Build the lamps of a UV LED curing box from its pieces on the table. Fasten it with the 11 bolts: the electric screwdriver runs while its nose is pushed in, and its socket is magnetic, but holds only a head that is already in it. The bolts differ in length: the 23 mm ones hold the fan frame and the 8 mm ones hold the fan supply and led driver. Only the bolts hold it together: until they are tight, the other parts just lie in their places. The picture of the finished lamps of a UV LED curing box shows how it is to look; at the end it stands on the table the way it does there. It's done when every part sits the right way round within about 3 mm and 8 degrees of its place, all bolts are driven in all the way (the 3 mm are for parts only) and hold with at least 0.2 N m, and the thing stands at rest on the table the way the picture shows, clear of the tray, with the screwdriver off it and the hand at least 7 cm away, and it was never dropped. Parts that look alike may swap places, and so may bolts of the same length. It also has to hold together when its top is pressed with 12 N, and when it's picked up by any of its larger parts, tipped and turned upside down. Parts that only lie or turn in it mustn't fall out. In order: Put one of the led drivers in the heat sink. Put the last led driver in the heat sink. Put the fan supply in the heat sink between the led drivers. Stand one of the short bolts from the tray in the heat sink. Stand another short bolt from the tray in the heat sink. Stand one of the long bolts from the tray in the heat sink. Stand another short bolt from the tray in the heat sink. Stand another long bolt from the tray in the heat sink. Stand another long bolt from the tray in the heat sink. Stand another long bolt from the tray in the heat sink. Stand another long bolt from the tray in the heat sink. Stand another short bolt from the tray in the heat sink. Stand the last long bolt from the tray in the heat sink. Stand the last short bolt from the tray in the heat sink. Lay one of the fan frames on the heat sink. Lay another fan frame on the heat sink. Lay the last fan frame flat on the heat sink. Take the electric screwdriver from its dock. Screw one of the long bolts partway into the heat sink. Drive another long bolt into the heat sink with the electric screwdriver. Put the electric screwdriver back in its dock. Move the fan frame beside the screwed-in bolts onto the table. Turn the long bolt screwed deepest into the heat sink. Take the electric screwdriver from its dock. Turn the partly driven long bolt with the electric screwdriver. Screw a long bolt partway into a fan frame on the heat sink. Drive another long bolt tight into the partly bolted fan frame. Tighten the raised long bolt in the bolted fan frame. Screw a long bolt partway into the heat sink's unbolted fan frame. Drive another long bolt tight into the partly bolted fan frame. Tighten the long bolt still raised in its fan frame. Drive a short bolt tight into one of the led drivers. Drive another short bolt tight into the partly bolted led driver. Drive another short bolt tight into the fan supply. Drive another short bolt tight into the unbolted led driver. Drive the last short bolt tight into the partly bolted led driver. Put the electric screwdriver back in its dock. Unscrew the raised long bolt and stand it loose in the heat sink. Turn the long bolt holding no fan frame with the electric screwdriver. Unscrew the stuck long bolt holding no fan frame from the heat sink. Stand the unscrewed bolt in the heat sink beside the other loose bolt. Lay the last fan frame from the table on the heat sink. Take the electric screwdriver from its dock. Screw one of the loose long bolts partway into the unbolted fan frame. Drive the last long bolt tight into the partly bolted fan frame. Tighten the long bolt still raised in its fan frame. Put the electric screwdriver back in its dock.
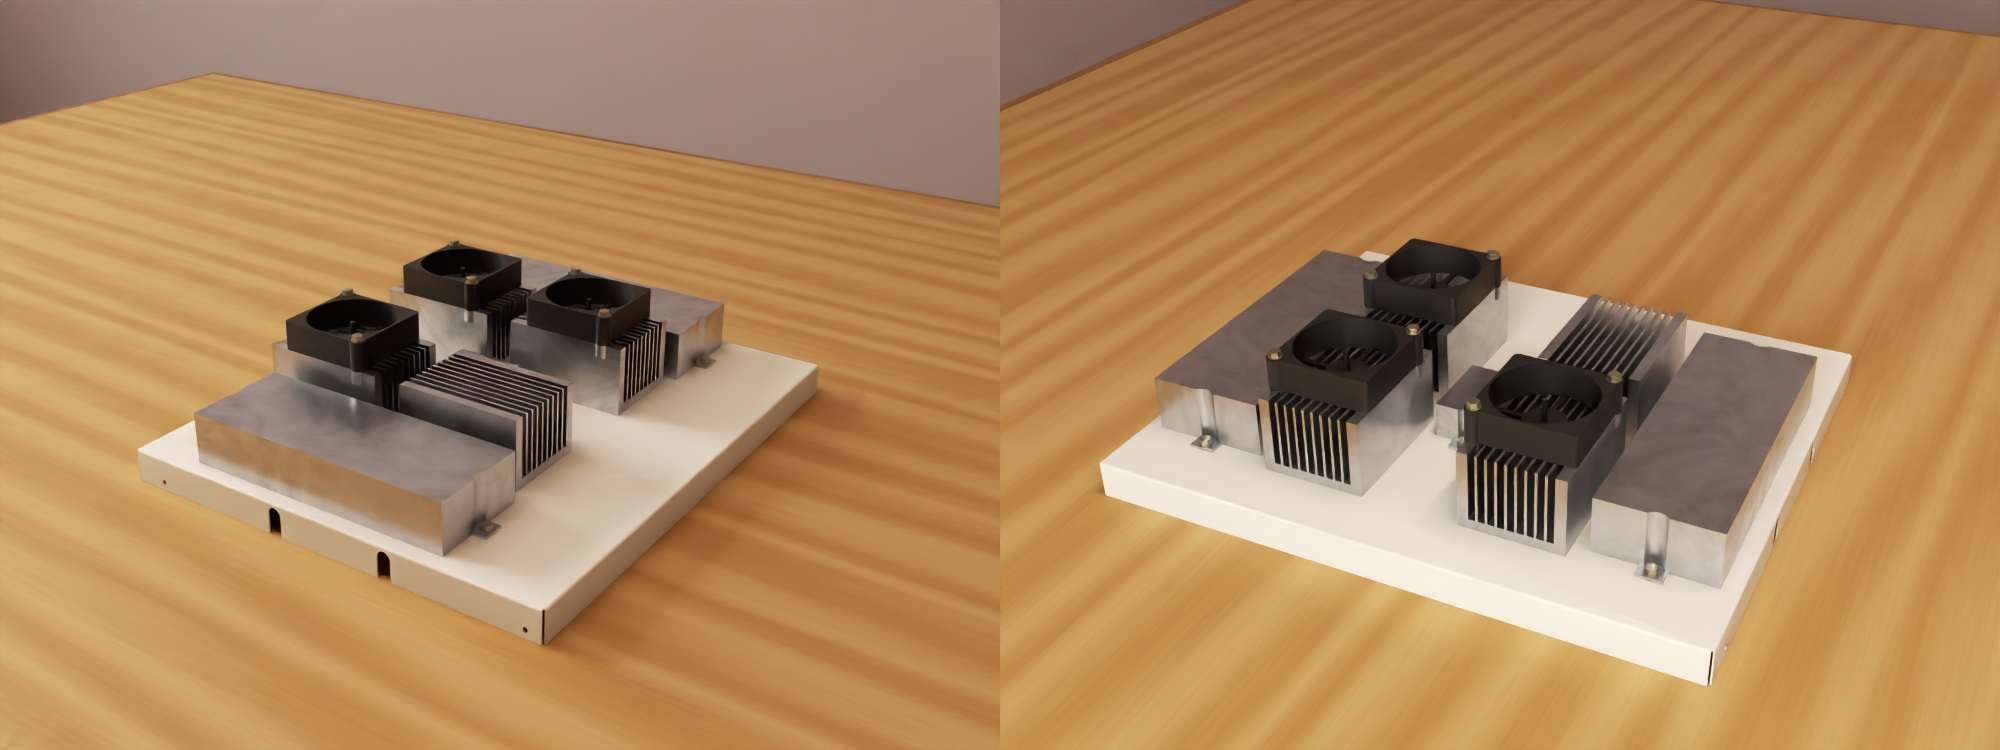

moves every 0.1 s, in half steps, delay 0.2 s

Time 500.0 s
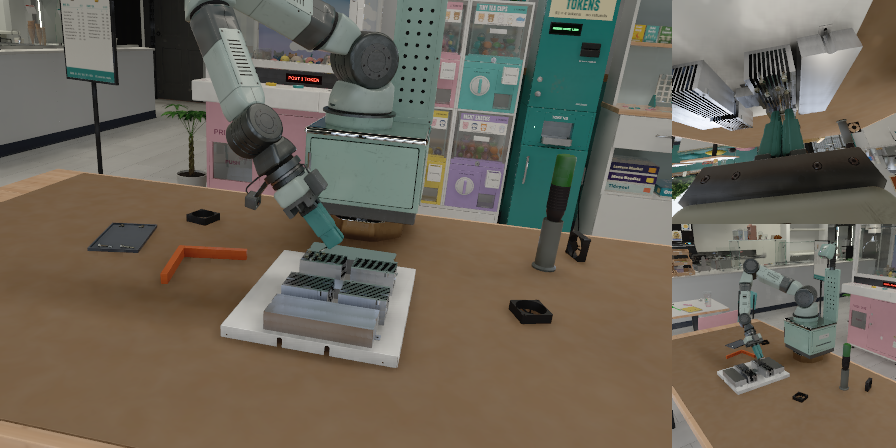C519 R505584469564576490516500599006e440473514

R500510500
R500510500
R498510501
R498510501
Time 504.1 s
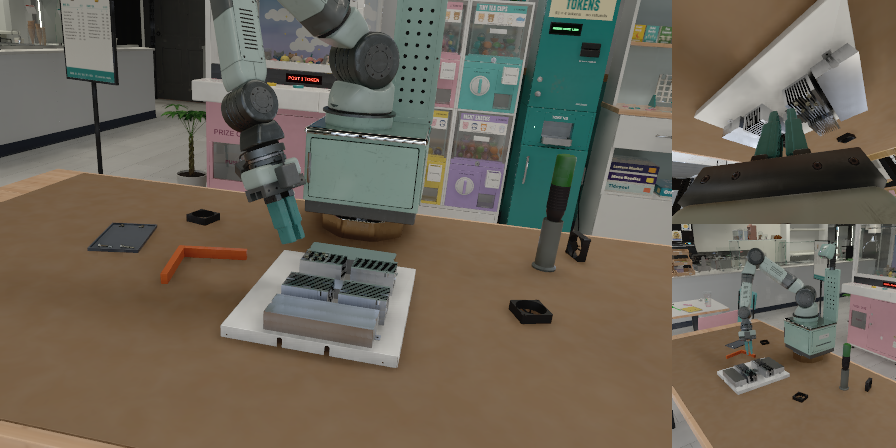C519 R481582464530593479572492569011e458453510

R403508511522574504500
R404508512520576501500
R405510517516578499500
R400510524512580499500
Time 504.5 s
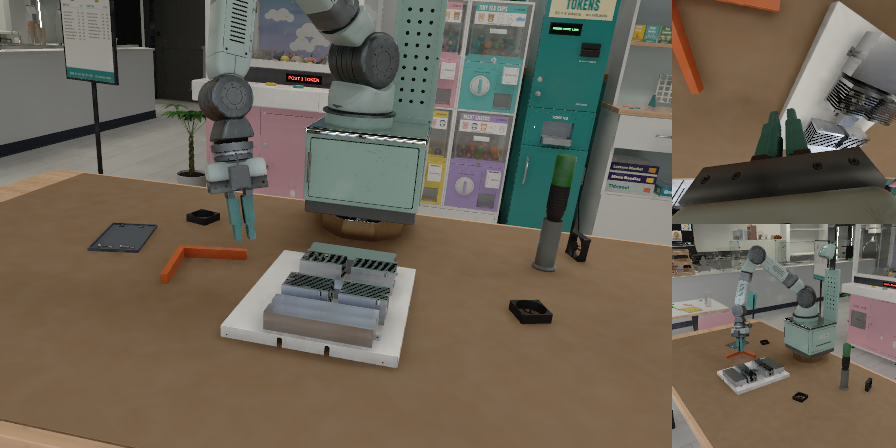C519 R461583466515597484597488521011e464451505

R399512530507578500500e484516499
R397512534503578501500
R401514539500578500500
R396516547500580500500
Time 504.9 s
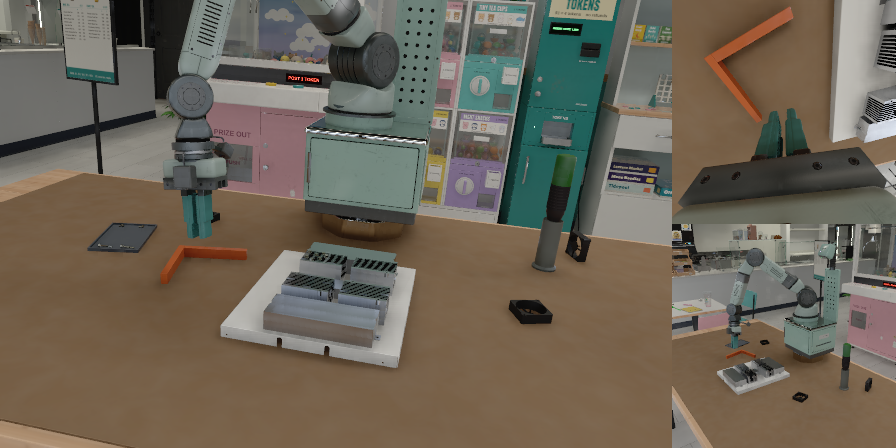C519 R440585471508599485593487465011e461454504

R396518554500578500500
R401518558500578500500
R406520562500576500500e473528504
R414522559501572502500
